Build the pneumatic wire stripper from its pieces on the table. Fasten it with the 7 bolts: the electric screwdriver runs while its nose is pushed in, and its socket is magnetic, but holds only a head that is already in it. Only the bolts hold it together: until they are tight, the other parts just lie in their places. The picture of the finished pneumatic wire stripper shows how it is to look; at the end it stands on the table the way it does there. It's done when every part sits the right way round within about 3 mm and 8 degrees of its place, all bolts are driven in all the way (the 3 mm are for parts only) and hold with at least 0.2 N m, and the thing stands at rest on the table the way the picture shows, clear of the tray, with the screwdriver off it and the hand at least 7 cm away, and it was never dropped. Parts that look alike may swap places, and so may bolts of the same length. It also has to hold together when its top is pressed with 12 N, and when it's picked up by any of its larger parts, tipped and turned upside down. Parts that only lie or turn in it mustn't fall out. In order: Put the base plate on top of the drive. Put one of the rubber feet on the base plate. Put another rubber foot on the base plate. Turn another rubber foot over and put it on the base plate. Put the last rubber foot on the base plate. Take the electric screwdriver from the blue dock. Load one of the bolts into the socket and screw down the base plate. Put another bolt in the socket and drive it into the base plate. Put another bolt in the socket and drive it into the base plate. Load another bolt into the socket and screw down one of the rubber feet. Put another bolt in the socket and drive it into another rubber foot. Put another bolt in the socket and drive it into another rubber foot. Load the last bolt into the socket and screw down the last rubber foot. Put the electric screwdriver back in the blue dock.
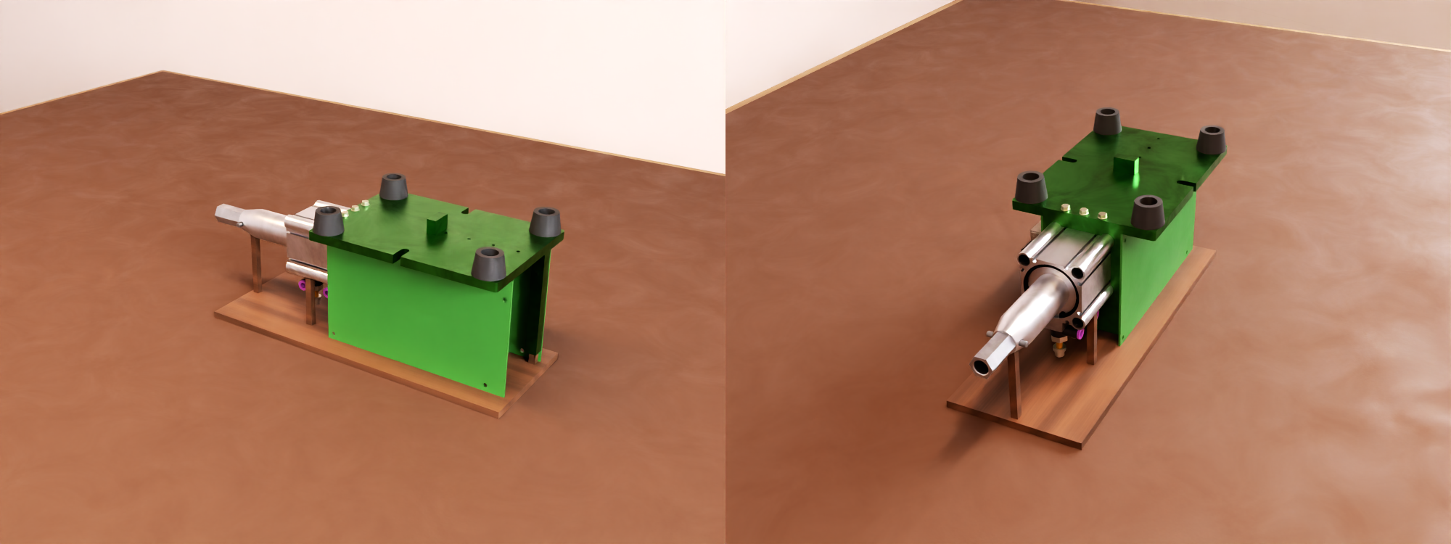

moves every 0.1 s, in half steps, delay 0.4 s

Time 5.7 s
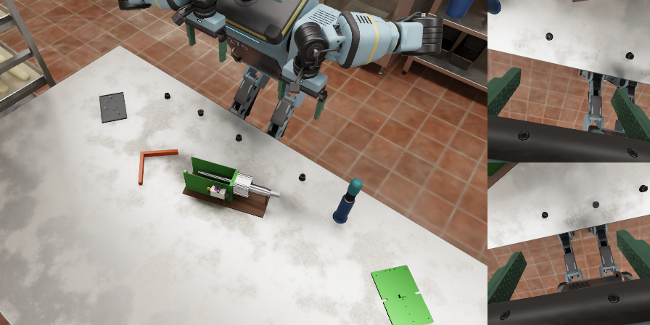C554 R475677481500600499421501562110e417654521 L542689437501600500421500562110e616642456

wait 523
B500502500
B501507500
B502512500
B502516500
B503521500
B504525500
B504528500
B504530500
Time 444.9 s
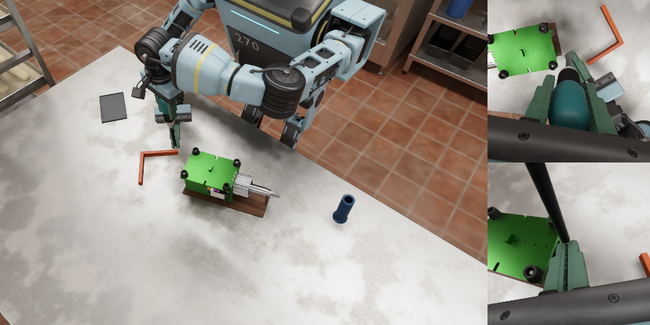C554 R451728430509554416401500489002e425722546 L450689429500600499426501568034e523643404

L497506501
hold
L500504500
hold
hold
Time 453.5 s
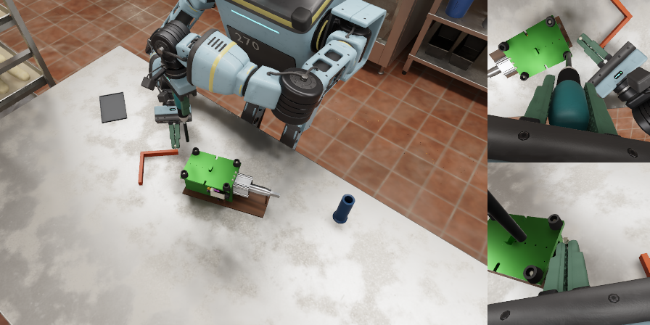C554 R451728430509554416401500489002e425722546 L459685430500600500453500588034e529642400

L477510497499528502500
L486508498498520499500
L494506499
L500504500
L504504502
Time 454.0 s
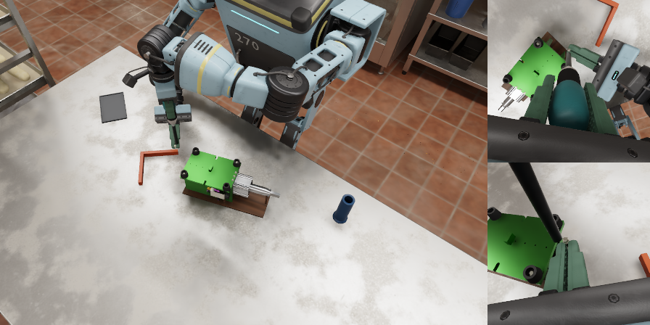C554 R451728430509553416401500489002e425722546 L451687429499600500483500599034e523644403

hold
L499500502502500501500
L496498498
L497498497
L500500496
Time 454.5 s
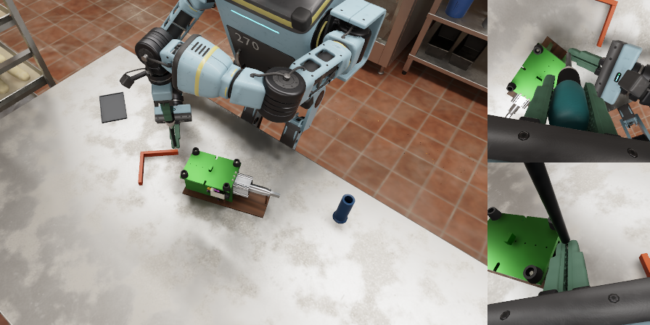C554 R451728430509553416401500489002e425722546 L450689429500600499487501599034e523645404

L503500499
L503500503
L501502503e502492501
L499502502
hold
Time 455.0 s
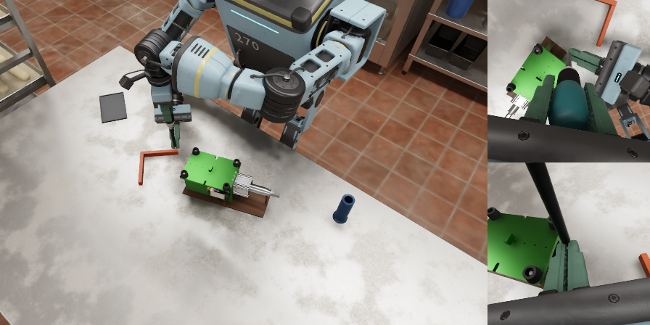C554 R451728429509554416401500489002e425722546 L450689429500600501487499599034e523645404

hold
hold
hold
hold
hold
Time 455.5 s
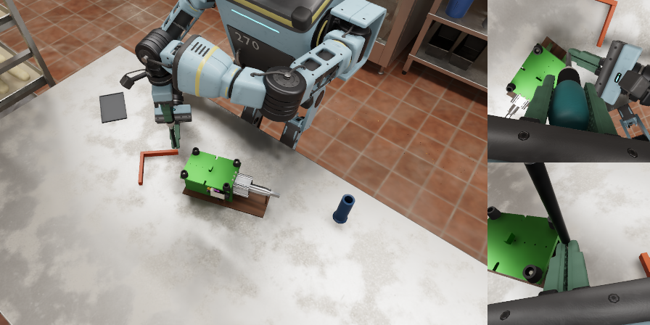C554 R451728430509554416401500489002e425721546 L450689429499600500487500599034e523644404

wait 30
R500498500500500500514
R500498500500500500510
hold
hold
R500502504
R497500516
R491496531 L503498497
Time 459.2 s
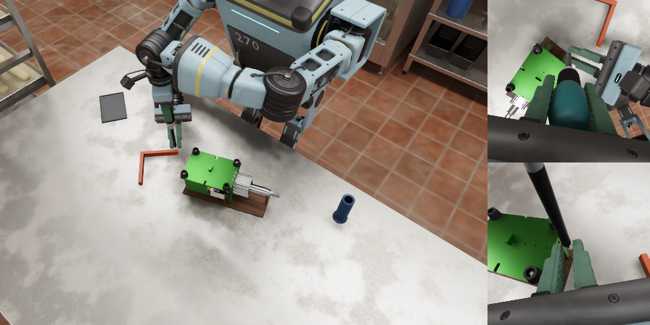C554 R451728429509554416401500489012e425721546 L450690429499600500487500599034e523645404

R478488551 L512498492
R462476562 L525498482
R449464554 L544496469
R444458539 L560498456
R457468525 L572500448
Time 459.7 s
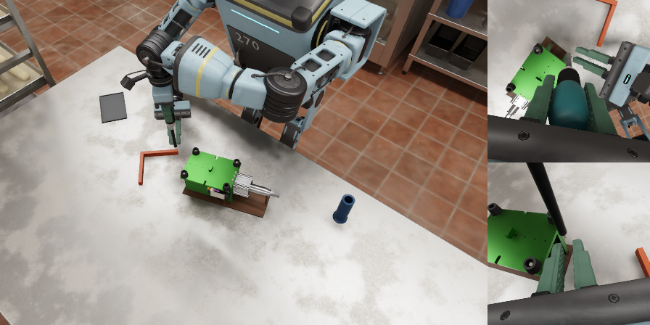C554 R448727436509554416401500489012e422719553 L451690428499600500487500599034e524645403

R473480512 L576500445
R489490506 L574498445e578500466
L573498446
L575496447
L573498451
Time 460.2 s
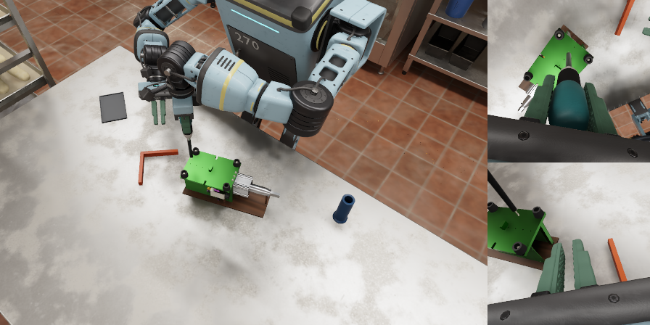C554 R436718446509554416401500489012e413707565 L468690416499600500487500599034e541647392

L562512457
L544526469e549510493
L522528485
L504522495
L498514499
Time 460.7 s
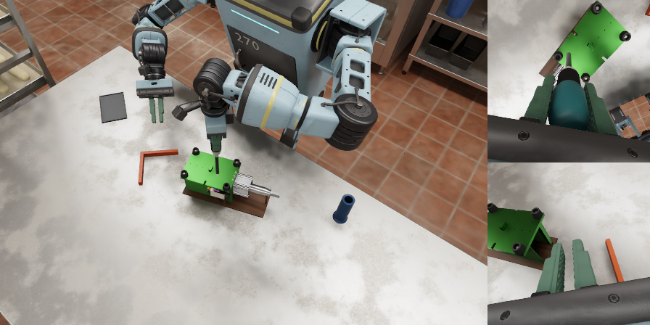C554 R436718447509554416401500489012e413707565 L488691402499600500487500599034e563649386

L500504500
L502500501
L502500501
L502500501
hold
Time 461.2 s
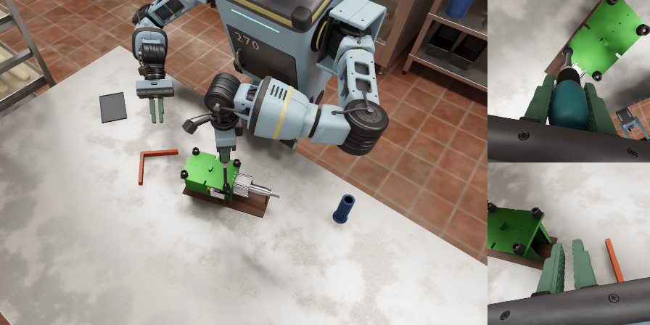C554 R436718447509554416401500489012e413707565 L490696400499600500487500599034e566651385

hold
hold
hold
hold
hold
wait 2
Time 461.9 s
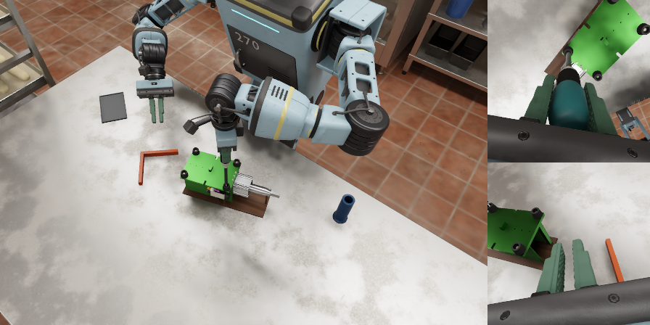C554 R436718447509554416401500489012e413707565 L491697400499600500487500599034e566651385

hold
hold
hold
hold
hold
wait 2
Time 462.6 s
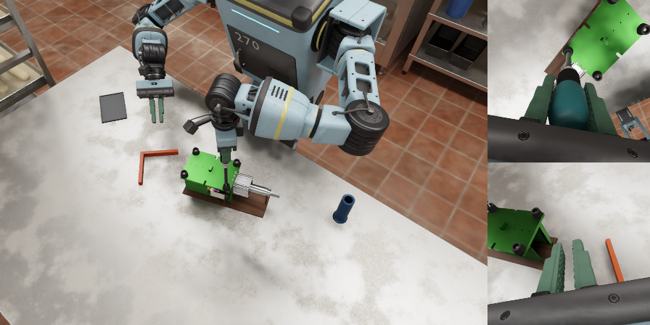C554 R436718447509554416401500489012e413707565 L491697400499600500487500599034e566651385

hold
hold
hold
hold
hold
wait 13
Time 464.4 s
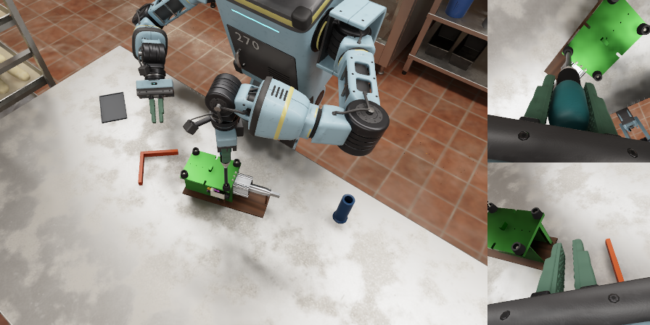C554 R436718447509554416401500489012e413707565 L491697400499600500487500599034e566651385

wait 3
L500502500
L501502498
L501502498
L500502500
L500504500
L500504500
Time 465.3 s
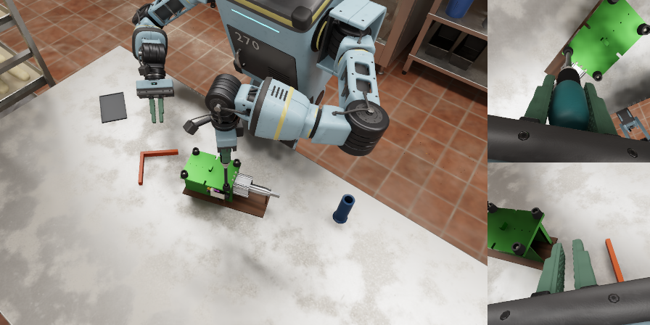C554 R436718447509554416401500489012e413707565 L491697400499600500487500599034e566651385

hold
hold
hold
hold
hold
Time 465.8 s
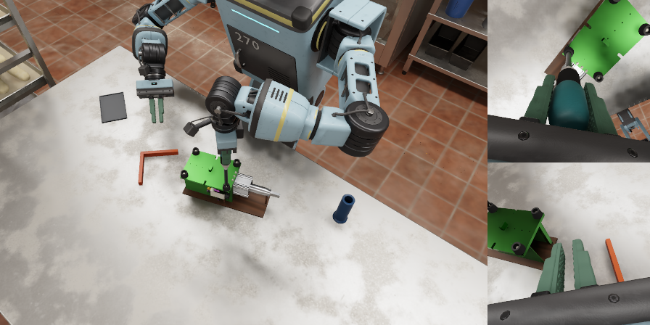C554 R436718447509554416401500489012e413707565 L491698400499600500487500599034e566652385

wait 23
L499502502
L501504503
L501504503
L502502501
L500504500
L500506500
hold
hold
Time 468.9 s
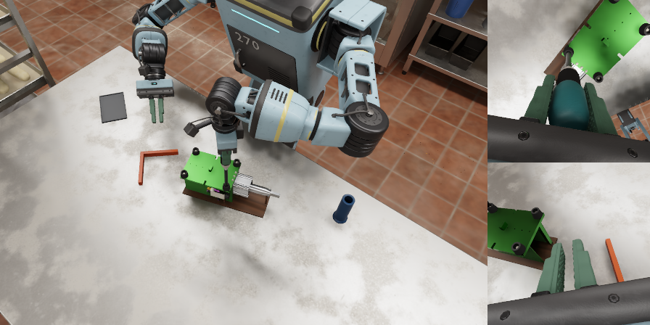C554 R436718447509554416401500489012e413707565 L491699400499600500487500599034e567652385

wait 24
L503502499
L503500499
L502500501
L502500501
hold
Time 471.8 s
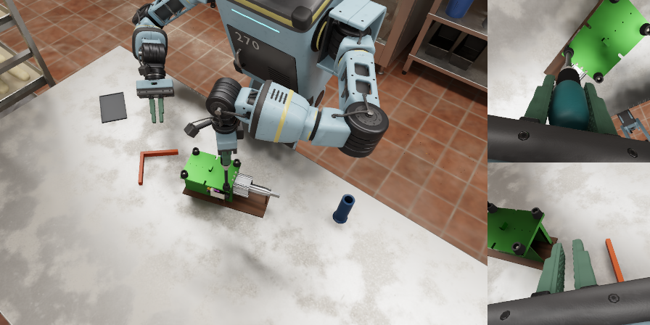C554 R436718447509554416401500489012e413707565 L491700400499600500487500599034e567652385

L502500501
L500502500
hold
hold
hold
hold
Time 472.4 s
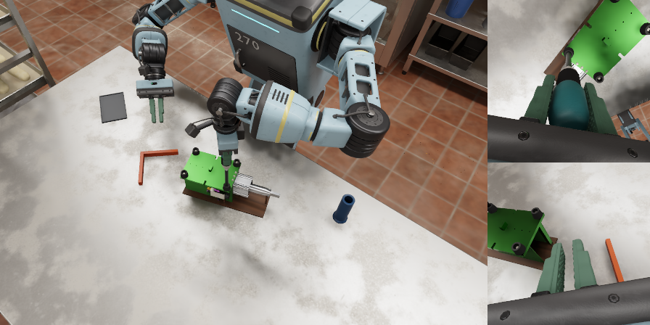C554 R436718447509554416401500489012e413707565 L491700400499600500487500599034e567653385

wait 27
L500506500
L500512500
L500514500
L500512500
L498512499
L498512499
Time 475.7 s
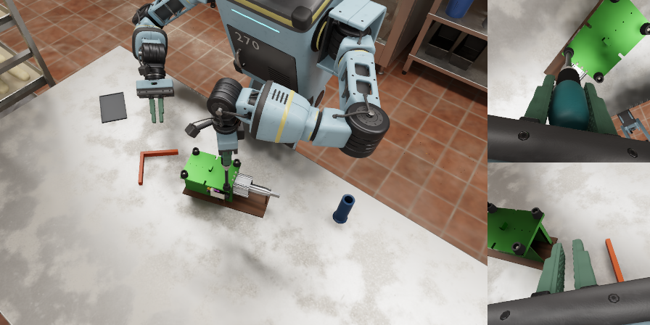C554 R436718447509554416401500489012e413707565 L491700400499600500487500599034e567653385

hold
L500512500
hold
hold
hold
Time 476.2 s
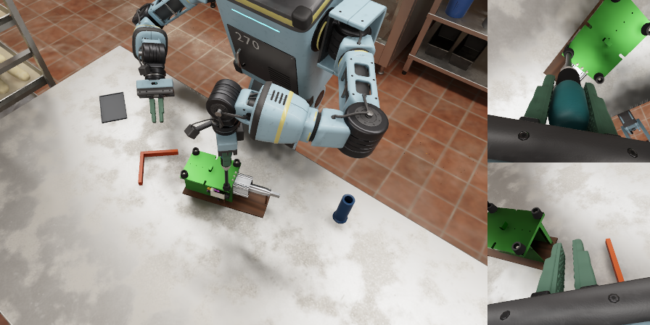C554 R436718447509554416401500489012e413707565 L491701400500600500487500599034e566653385

hold
L502512501
hold
hold
hold
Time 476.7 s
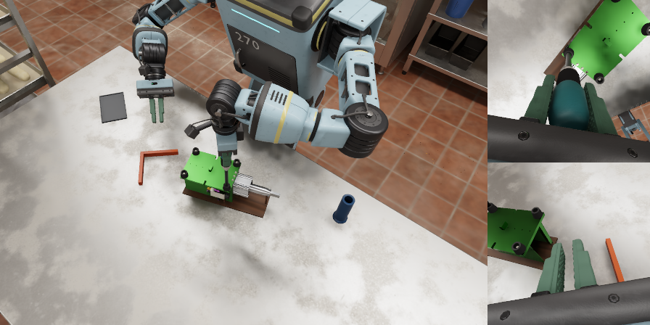C554 R436718447509554416401500489012e413707565 L491701400500600500487500599034e567653385

hold
hold
hold
L500512500
hold
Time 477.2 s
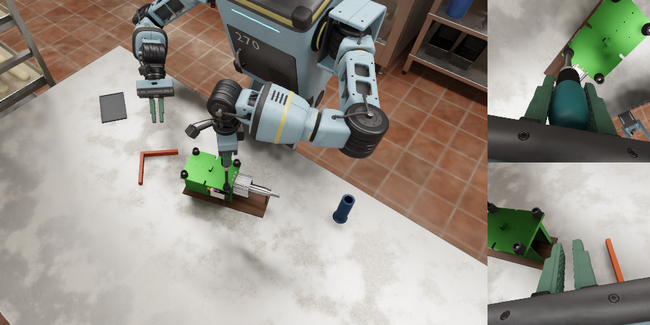C554 R436718447509554416401500489012e413707565 L491701400499600500487500599034e567653385

hold
hold
L500510500
hold
L500510500
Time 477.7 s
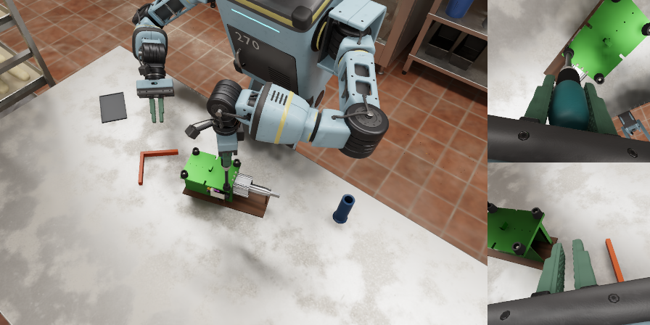C554 R436718447509554416401500489012e413707565 L491701400499600500487500599034e567653385

hold
L498510499
hold
L500510500
hold
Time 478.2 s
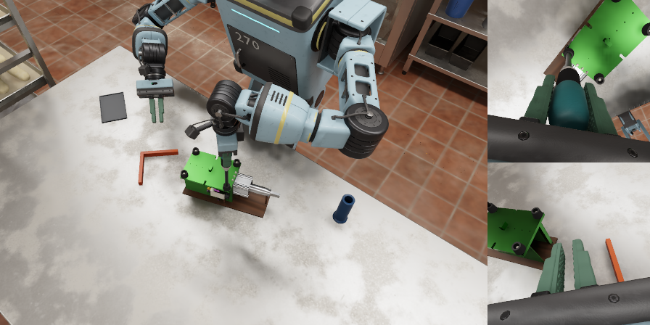C554 R436718447509554416401500489012e413707565 L491701400499600500487500599034e567654385

L500510500
hold
L500510500
hold
hold
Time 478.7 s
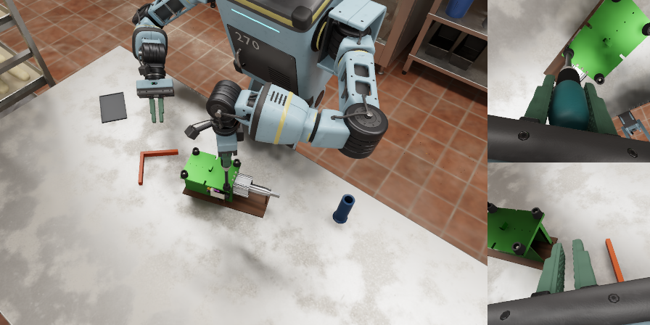C554 R436718447509554416401500489012e413707565 L491702400499600500487500599034e567654385

hold
hold
hold
L500510500
L502510501
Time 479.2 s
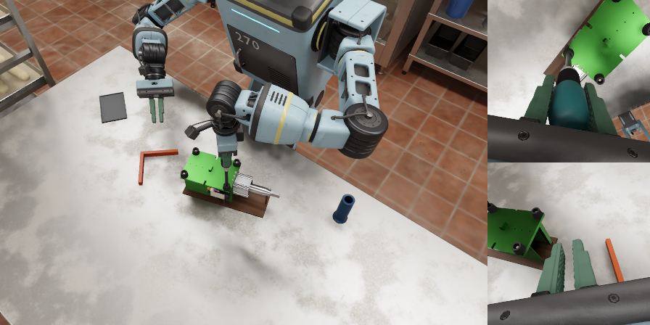C554 R436718447509554416401500489012e413707565 L491702400499600500487500599034e567654385

hold
hold
hold
hold
hold
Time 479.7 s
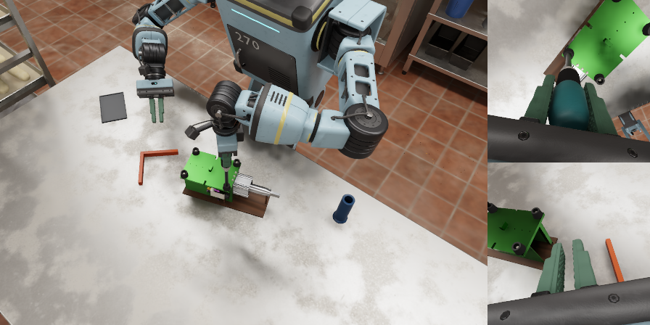C554 R436718447509554416401500489012e413707565 L491702400499600500487500599034e567654385

hold
hold
hold
hold
hold
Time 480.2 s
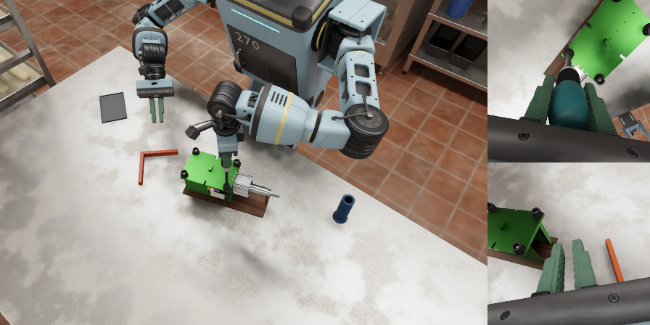C554 R436718447509554416401500489012e413707565 L491702400499600500487500599034e567654385

hold
hold
hold
hold
hold
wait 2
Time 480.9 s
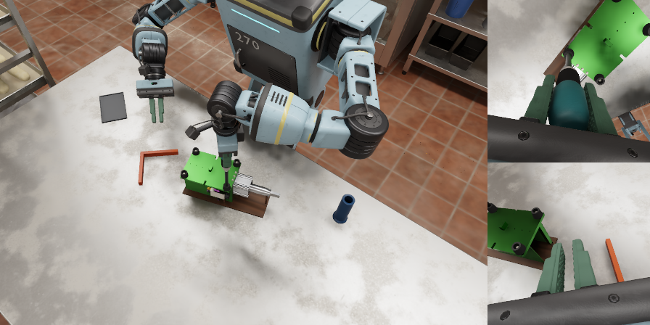C554 R436718447509554416401500489012e413707565 L491702400499600500487500599034e567654385

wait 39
L500504500
L500494500
L504478500
L516456498
L536442498
L565464495e561478500
L589488490
L598496490
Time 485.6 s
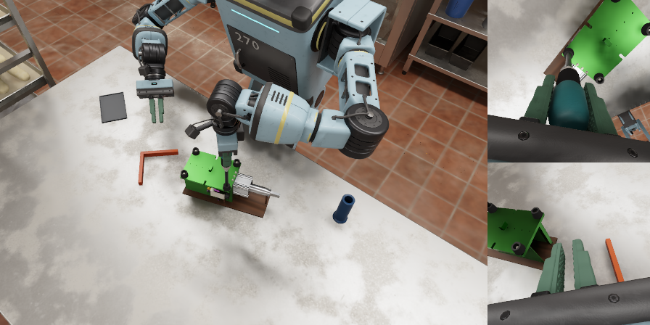C554 R436718447509554416401500489012e413707565 L492699400499600500487500599034e568652385

L597496492
L597494492
L600494491
L600496491
L599496492
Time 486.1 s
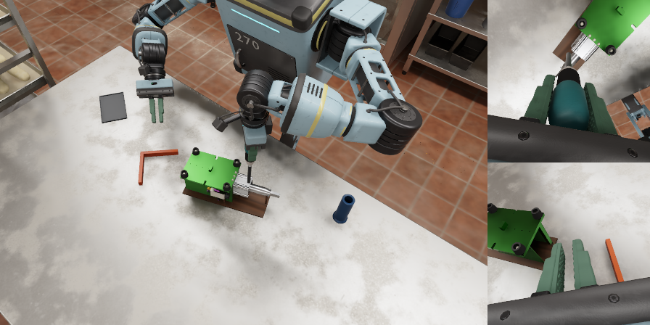C554 R436718447509554416401500489012e413706565 L513692398499600500487500599034e591650386

L603496492
L604496490
L602496491
L598494494
L596492493
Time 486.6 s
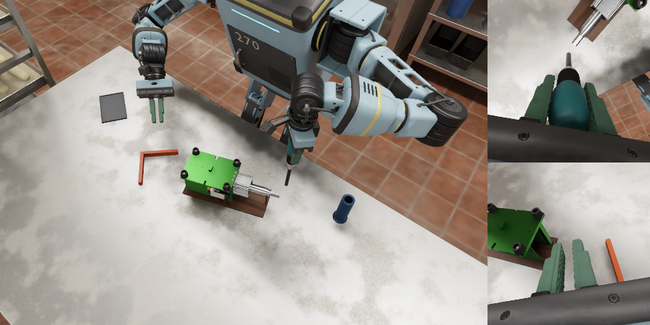C554 R436718447509554416401500489012e413706566 L541691396499600500487500599034e620652398

L595496493e564512575
Re496498498 L593500490
L581514489e544514569
Re500494500 L551548493
L522586499e517508531
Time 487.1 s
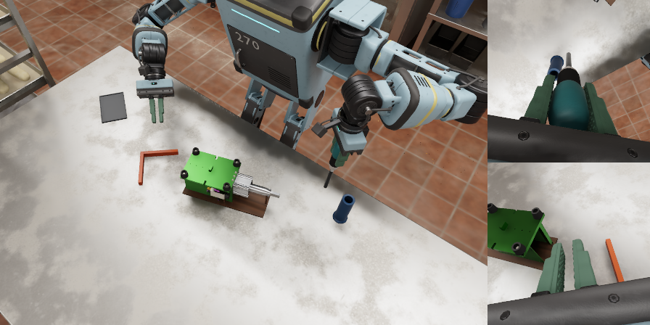C554 R436718447509554416401500489012e413707565 L568690393499600500487499599034e642654418

L505594498
L498598499
L496588498
L496572500
L496550500
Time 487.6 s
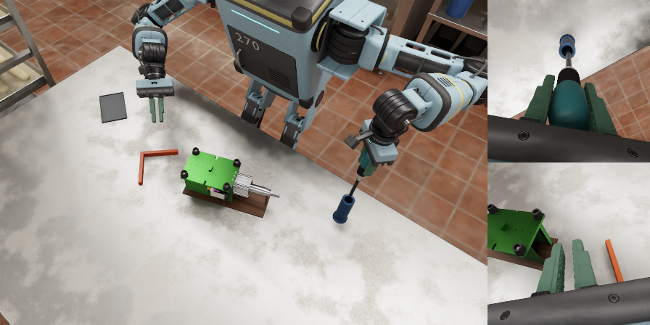C554 R436717447509554416401500489012e413706565 L583703391499600500487499599034e650656431

L496528498
L498512499
hold
hold
hold
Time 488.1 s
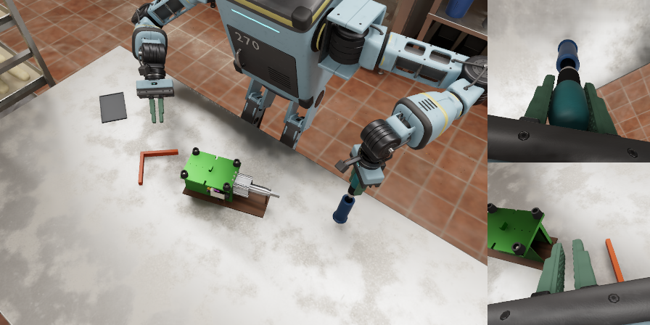C554 R436718447509554416401500489012e413706565 L583723391499600501487499599034e649655429

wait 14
L500506500
L501516498
L501520498e499508497
L501518498
L498514499
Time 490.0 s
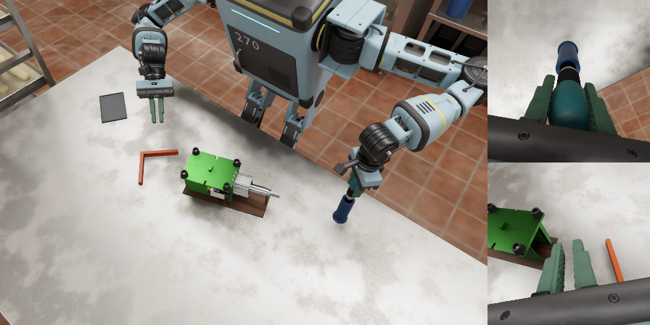C554 R436718447509554416401500489012e413706565 L583724391499600500487500599034e649655429

L499512502
hold
L500500500
hold
hold
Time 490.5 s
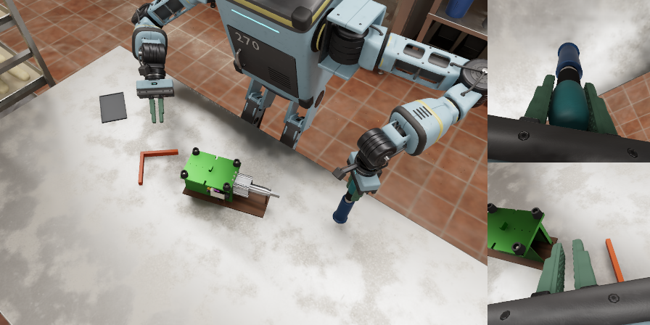C554 R436718447509554416401500489012e413706565 L583729391499600500487499599034e648656427

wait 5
L500502500500500500526
hold
hold
hold
L500496500
L500484500
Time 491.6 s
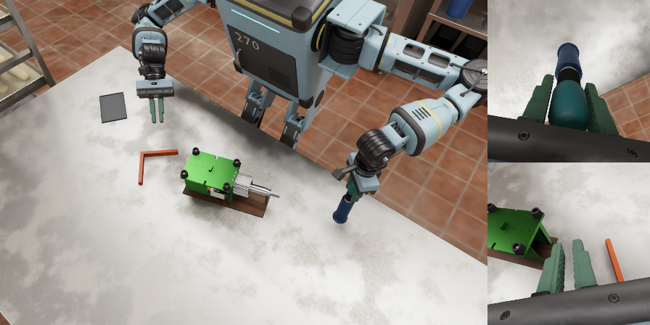C554 R436718447509554416401500489012e413706565 L583730391499600500487500599051e648656427

L502466501
L503440499
L500420496
L496414498
L495420502e499506497
